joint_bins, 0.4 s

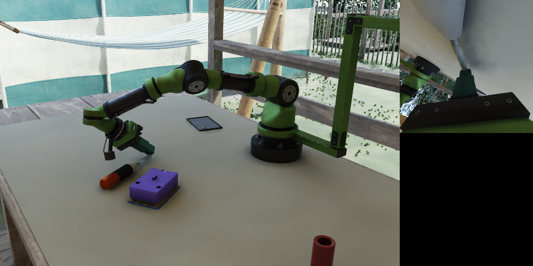R joints 6 73 -35 53 -40 138 51, 374 -189 31, -77 6 -64, 40 -72 -56, 1. Camera 923 905 548, -53 -77 -35, -83 56 1

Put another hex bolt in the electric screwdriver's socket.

139 137 136 108 97 167 91 11
